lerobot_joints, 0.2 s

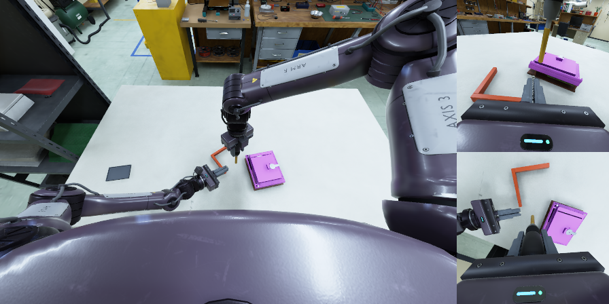R joints 108 10 -123 98 -62 16 -38, 434 -35 222, -6 -5 -100, 57 -82 1, 34. L joints 31 44 -100 91 30 10 -132, 416 16 78, 55 -79 -26, -81 -58 6, 2. Torso joints 823. Base. Head 0 60. Camera 122 1 757, 50 0 -87, 0 -100 0
{"right_j1.pos": 107.8, "right_j2.pos": 10.1, "right_j3.pos": -122.6, "right_j4.pos": 98.5, "right_j5.pos": -61.6, "right_j6.pos": 16.1, "right_j7.pos": -38.5, "right_grip.pos": 31, "left_j1.pos": 31.1, "left_j2.pos": 44.2, "left_j3.pos": -100.1, "left_j4.pos": 90.6, "left_j5.pos": 30.5, "left_j6.pos": 10.3, "left_j7.pos": -131.5, "left_grip.pos": 2, "t1.pos": 823.2, "forward.pos": 0.0, "left.pos": 0.0, "turn_left.pos": 0.0, "pan.pos": 0.0, "tilt.pos": 60.0}

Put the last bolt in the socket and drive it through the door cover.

{"right_j1.pos": 107.9, "right_j2.pos": 10.2, "right_j3.pos": -122.5, "right_j4.pos": 98.5, "right_j5.pos": -61.7, "right_j6.pos": 16.2, "right_j7.pos": -38.4, "right_grip.pos": 0, "left_j1.pos": 30.5, "left_j2.pos": 39.5, "left_j3.pos": -99.6, "left_j4.pos": 87.1, "left_j5.pos": 32.1, "left_j6.pos": 11.0, "left_j7.pos": -134.2, "left_grip.pos": 0, "t1.pos": 823.3, "forward.pos": 0.0, "left.pos": 0.0, "turn_left.pos": 0.0, "pan.pos": 0.0, "tilt.pos": 60.1}
